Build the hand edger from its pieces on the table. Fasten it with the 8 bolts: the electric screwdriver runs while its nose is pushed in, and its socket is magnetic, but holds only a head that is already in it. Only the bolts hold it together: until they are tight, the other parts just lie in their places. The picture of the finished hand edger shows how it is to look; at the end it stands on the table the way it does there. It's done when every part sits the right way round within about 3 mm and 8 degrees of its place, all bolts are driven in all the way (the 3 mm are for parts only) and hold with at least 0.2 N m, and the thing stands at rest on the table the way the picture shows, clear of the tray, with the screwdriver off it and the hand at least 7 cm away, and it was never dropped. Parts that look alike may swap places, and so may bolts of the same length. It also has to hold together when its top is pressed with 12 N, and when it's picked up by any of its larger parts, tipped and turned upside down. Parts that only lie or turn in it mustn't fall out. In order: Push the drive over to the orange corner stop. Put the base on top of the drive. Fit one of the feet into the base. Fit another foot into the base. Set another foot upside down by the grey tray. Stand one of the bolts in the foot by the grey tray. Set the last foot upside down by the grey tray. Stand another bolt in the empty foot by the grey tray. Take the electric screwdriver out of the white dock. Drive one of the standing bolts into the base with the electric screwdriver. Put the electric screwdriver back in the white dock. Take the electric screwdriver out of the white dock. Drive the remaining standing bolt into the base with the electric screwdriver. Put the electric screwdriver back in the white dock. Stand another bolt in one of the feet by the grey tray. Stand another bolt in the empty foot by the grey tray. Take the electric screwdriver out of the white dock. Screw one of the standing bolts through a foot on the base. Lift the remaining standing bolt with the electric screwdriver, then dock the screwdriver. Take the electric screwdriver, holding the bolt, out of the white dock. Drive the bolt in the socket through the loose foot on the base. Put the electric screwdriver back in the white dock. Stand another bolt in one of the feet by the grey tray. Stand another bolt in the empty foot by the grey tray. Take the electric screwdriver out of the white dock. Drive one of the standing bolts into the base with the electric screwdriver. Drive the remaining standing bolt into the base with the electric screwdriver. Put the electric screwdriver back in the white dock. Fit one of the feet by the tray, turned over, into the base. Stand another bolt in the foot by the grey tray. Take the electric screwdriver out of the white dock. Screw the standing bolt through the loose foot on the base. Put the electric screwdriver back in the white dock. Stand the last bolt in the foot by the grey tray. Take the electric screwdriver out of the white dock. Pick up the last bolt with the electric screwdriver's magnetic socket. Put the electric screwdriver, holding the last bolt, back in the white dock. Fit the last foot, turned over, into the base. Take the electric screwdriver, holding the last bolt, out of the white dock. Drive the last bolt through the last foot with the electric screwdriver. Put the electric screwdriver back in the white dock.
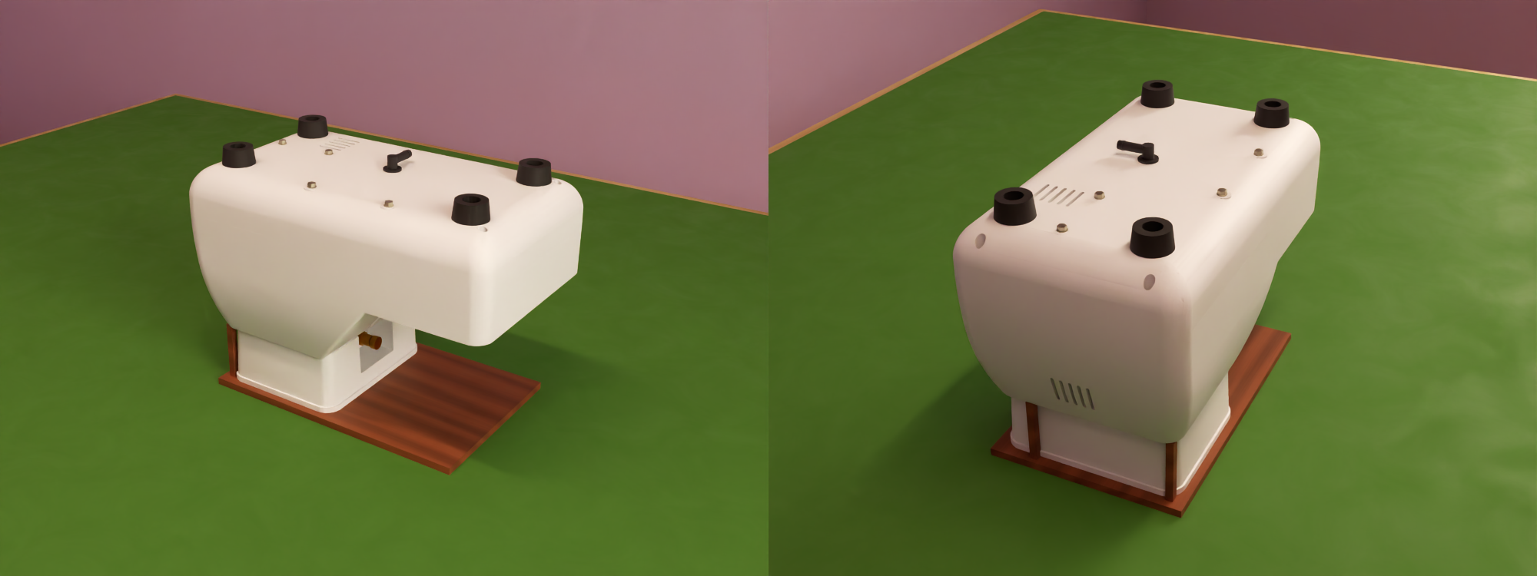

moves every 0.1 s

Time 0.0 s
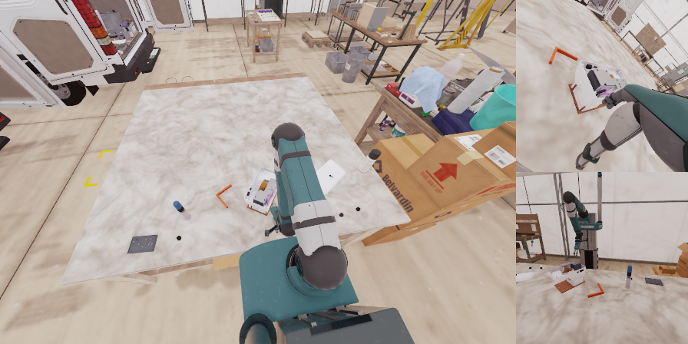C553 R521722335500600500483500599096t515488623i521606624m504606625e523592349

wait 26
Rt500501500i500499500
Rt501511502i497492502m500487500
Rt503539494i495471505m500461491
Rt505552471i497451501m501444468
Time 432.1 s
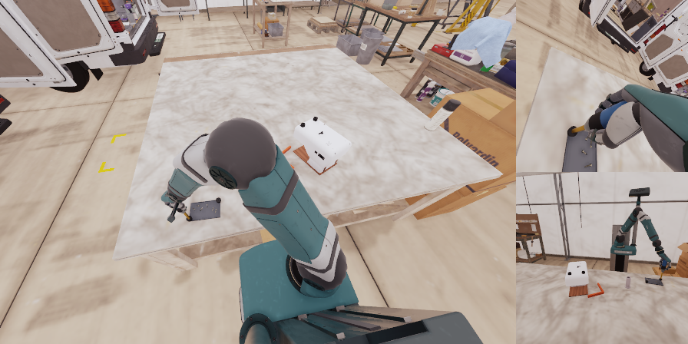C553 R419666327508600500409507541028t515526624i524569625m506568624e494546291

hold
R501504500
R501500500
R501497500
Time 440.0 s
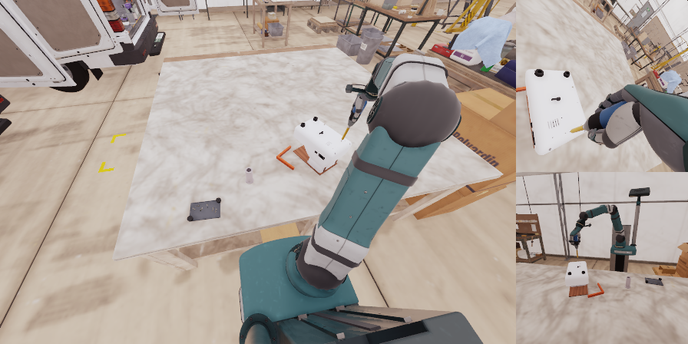C553 R601611403501600490538509592028t516526624i524569625m507569624e554539302

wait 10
R500501499
R499506498
R498510498501499499500
R498510498
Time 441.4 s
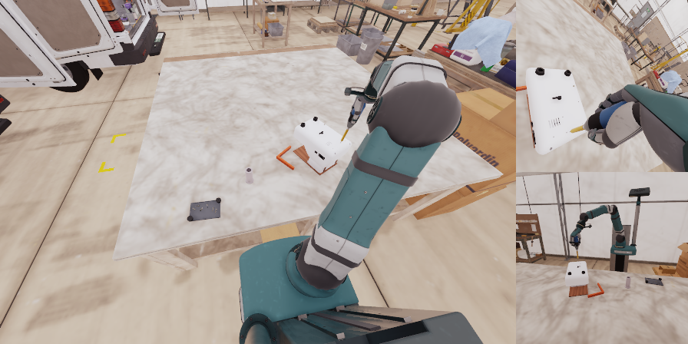C553 R601614402501600491538508592028t516526624i524569625m507568624e554539302

R499508498
R499507499
R499505500
R499502500
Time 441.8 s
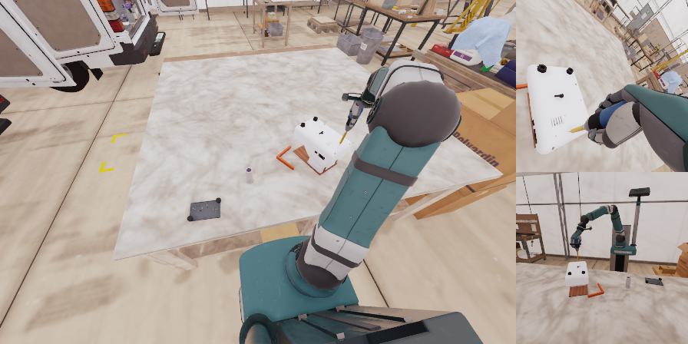C553 R600617402502600491538508592028t516526624i524569625m507568624e554539302

hold
hold
hold
hold
Ri498487497
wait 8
R500501500
R499504500
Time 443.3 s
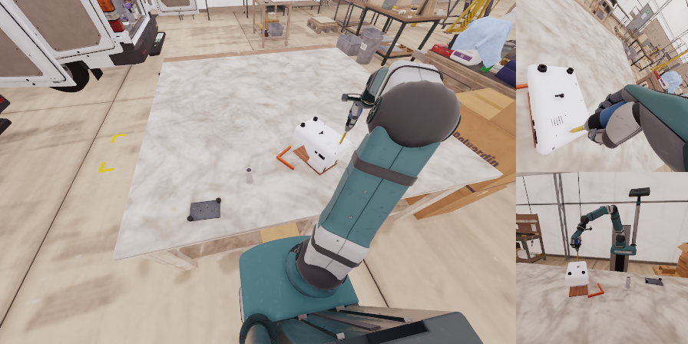C553 R600618402502600491538508592028t516526624i524569625m507569624e554539302

R499506500
R499507499
hold
hold
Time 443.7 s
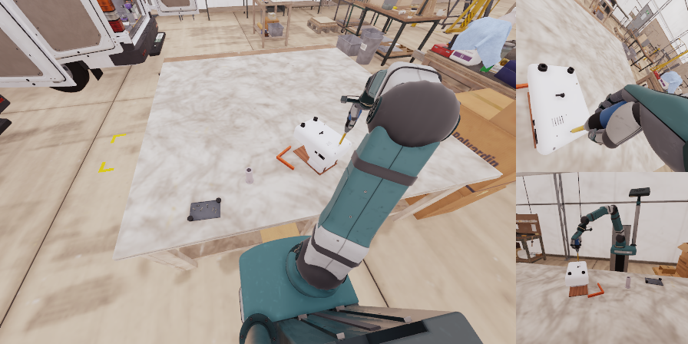C553 R600619402502600492538507592028t515526624i524569625m507569624e554539303

R499505500
hold
R499500499
R500502499
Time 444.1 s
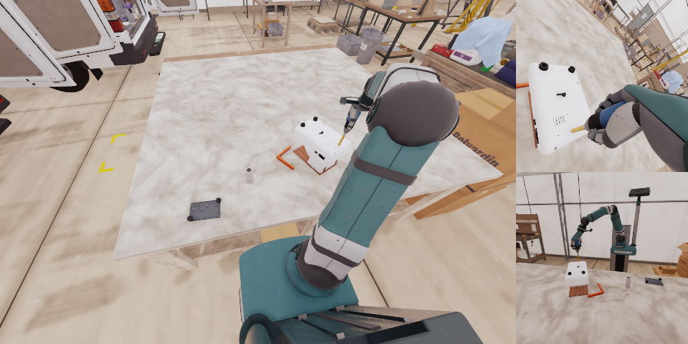C553 R600620402502600491538507592028t516526624i524569625m507569624e554540303

R500504500
R500505500499499500500
R499505500
hold
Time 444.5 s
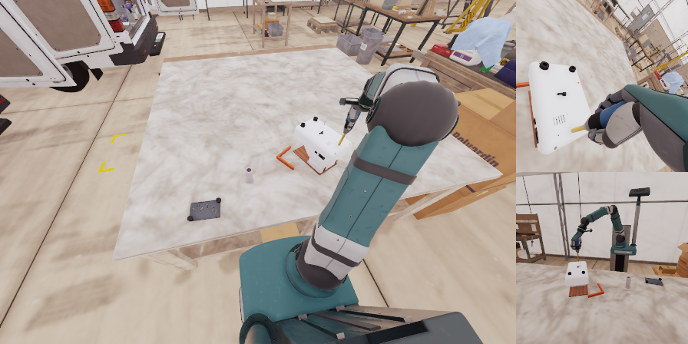C553 R600621402502600491537508593028t516526624i524569625m507569624e554540303

R500504499
R500505499
hold
hold
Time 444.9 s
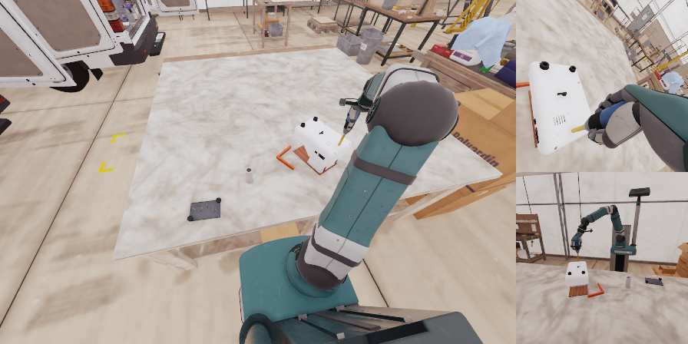C553 R600621402502600491537507593028t516526624i524569625m507569624e554540303

R500505499
hold
R501505499
hold
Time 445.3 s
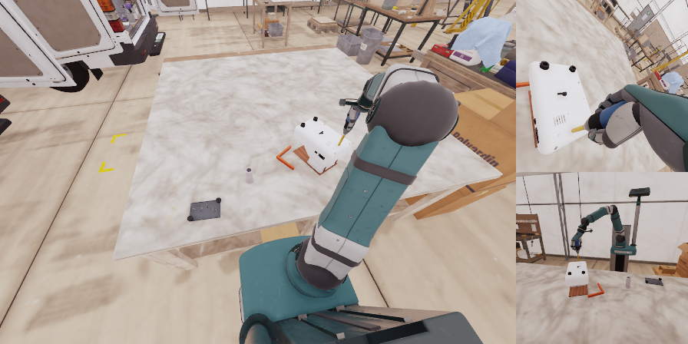C553 R600622402502600491537507593028t516526624i524569625m507569624e554540303

hold
R500505500
hold
R500505500
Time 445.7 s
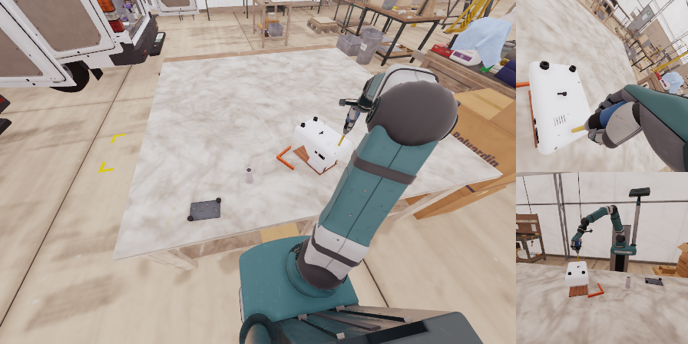C553 R600622402502600491537507593028t516526624i524569625m507569624e554540303

hold
hold
R500505499
hold
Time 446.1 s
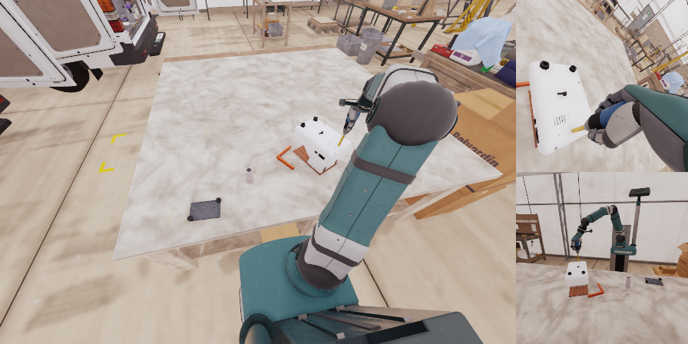C553 R600622402502600491537508593028t516526624i524569625m507569624e554540303

hold
hold
hold
R500505499
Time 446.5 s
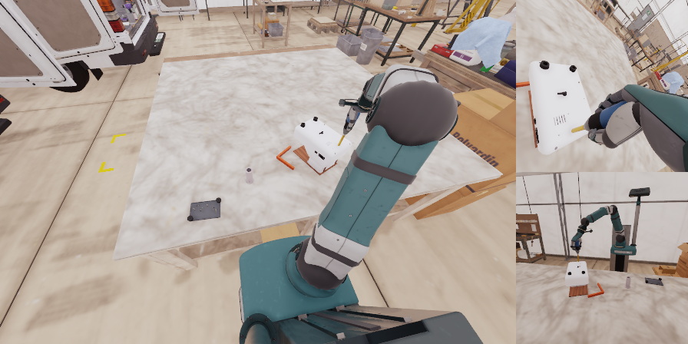C553 R600622402502600491537507593028t516526624i524569625m507569624e554540303

hold
R500505499
R500506499
hold
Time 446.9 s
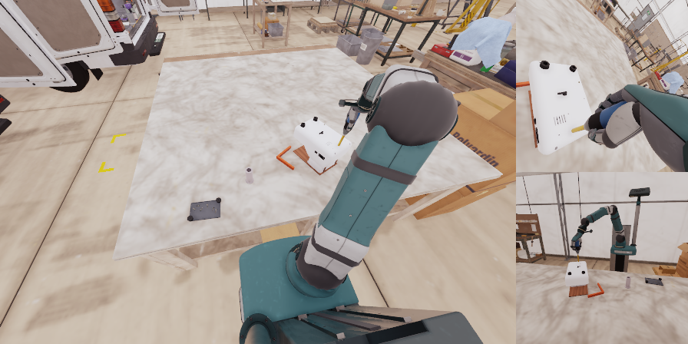C553 R600622402502600491537507593028t516526624i524569625m507569624e554540303

hold
hold
hold
hold
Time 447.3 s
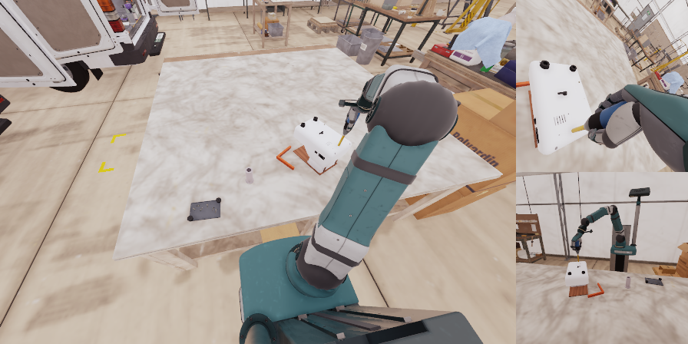C553 R600622402502600491537507593028t516526624i524569625m507569624e554540303

hold
hold
hold
hold
